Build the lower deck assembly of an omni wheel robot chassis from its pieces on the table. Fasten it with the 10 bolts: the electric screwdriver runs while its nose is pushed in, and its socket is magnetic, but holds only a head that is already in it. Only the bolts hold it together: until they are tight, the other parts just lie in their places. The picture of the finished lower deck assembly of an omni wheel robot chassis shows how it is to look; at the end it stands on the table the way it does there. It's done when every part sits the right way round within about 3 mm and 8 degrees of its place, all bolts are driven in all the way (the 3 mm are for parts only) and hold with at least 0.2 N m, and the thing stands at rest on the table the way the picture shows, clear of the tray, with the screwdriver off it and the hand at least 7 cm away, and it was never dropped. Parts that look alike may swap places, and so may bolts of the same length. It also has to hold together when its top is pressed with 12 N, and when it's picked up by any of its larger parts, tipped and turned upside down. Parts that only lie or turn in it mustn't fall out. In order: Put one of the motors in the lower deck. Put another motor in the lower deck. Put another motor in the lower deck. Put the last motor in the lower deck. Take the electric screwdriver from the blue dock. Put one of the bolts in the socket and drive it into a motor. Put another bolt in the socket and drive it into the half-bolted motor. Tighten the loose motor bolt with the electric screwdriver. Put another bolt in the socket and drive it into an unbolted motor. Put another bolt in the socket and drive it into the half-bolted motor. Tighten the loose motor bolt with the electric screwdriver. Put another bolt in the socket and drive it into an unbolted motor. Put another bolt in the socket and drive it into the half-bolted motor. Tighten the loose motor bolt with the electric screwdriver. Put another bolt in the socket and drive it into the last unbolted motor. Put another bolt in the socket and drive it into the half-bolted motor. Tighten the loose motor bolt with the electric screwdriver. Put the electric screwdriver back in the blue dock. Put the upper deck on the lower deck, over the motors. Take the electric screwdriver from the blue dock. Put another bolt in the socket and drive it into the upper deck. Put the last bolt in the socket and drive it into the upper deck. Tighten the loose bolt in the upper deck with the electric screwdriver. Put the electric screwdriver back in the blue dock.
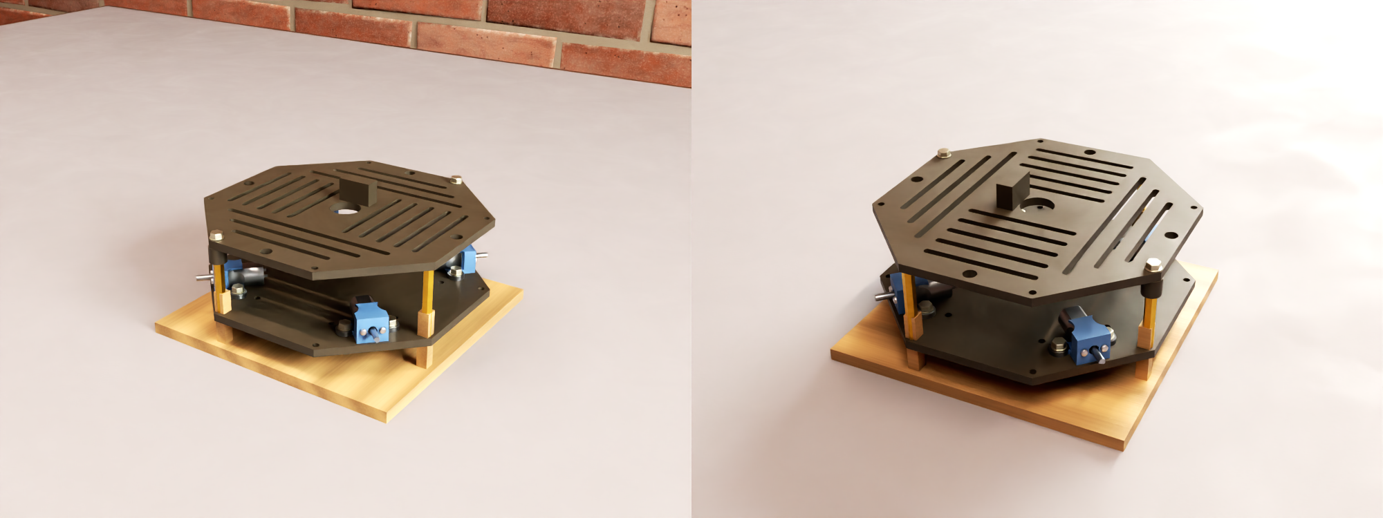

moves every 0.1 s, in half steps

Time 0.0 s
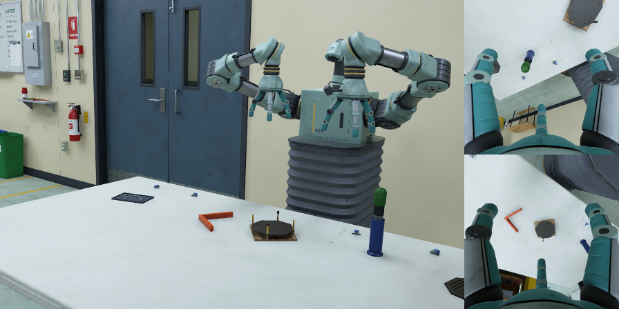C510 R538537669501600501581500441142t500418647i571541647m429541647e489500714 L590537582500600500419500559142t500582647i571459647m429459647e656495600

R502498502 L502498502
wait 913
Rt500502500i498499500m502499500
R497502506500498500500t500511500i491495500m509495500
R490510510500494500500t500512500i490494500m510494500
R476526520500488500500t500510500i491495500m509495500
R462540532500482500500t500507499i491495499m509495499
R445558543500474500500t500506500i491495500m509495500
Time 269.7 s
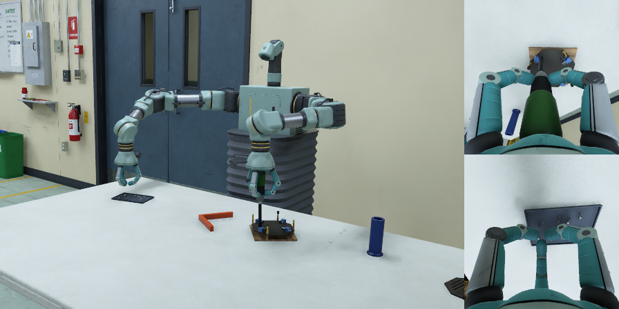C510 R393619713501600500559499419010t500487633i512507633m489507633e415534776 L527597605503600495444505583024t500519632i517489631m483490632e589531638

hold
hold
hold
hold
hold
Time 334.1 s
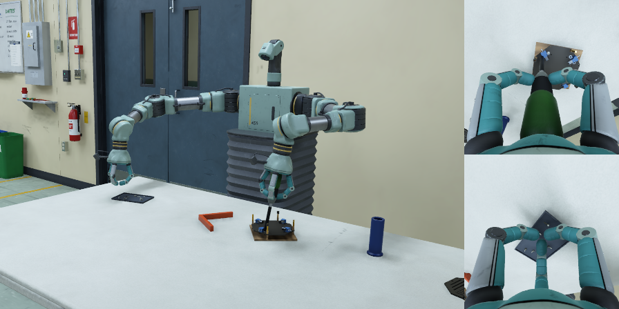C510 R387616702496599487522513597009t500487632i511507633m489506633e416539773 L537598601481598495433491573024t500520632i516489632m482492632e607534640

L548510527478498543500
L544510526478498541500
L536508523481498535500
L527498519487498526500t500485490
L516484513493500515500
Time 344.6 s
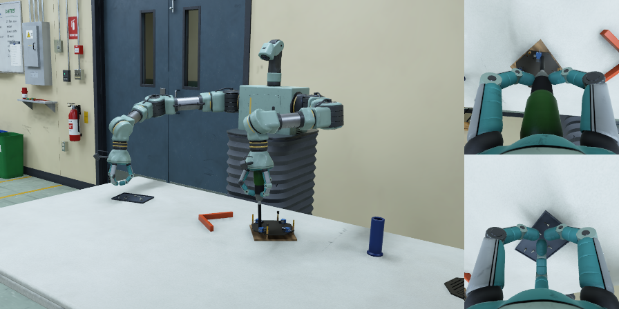C510 R387616702496599487522513597009t500487632i511507633m489506633e416539774 L526597605506600494401506510024t500520632i516489632m482493632e587532638

hold
hold
hold
hold
hold
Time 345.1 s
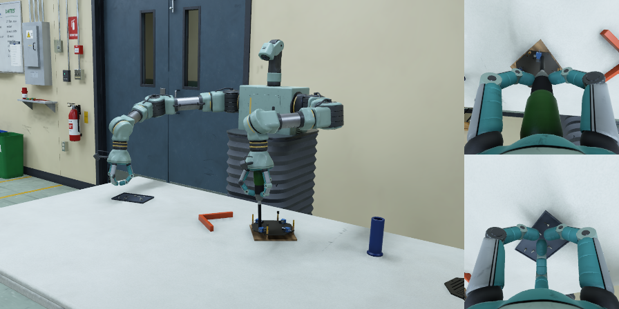C510 R387616702496599487522513597009t500487632i511507633m489506633e416539774 L526597605506600494401506510024t500520632i516489632m482493632e587532638

hold
hold
hold
hold
hold
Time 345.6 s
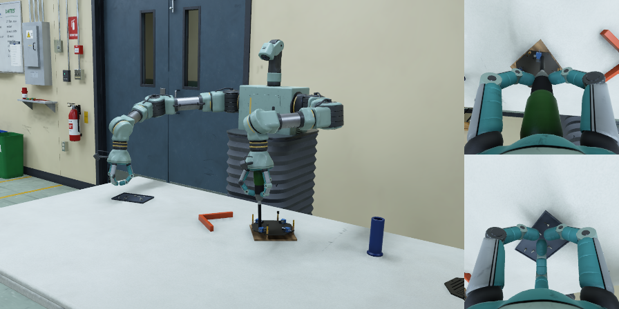C510 R387616702496599487522513597009t500487632i511507633m489506633e416539774 L526597605506600494401506510024t500520632i516489632m482493632e587532638

hold
L502498502t500492495i487508491m513506492
L502500502t500499500i498501500m502501500
L502502502t500501500i501500500m499500500
Lt500502500i502499500m499499500
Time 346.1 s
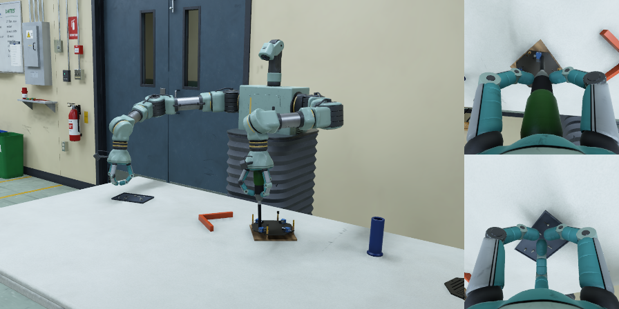C510 R387616702496599487522513597009t500487632i511507633m489506633e416539774 L526596605506600494401506510027t500522632i517488633m480492633e587532638

L502506502m499499499
Li500500499
hold
hold
hold
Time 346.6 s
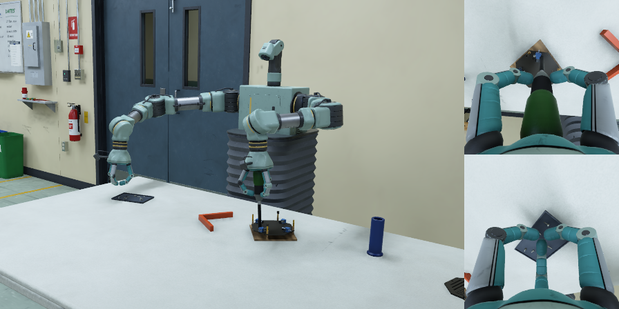C510 R387616702496599487522513597009t500487632i511507633m489506633e416539773 L526597605506600494401506510029t500523632i518487632m479491632e587532638

hold
hold
Lt500503500i503499499m497498500
Li504499499m498497500
Li505499500m498497500
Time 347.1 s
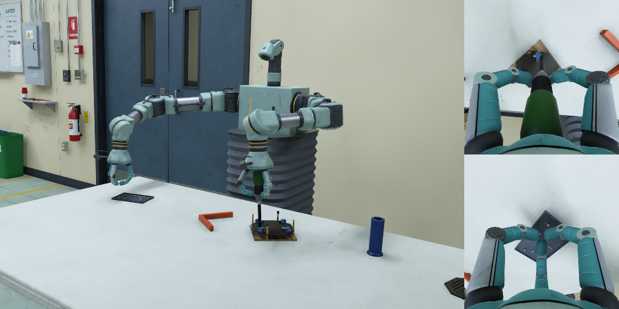C510 R387616702496599487522513597009t500487632i511507633m489506633e416539773 L526597605506600494401506510034t500526632i521487632m477489632e587532638

Li503500500
Li501500501m500498500
Lt500500501
hold
hold
Lt500495500i496503500m504502500
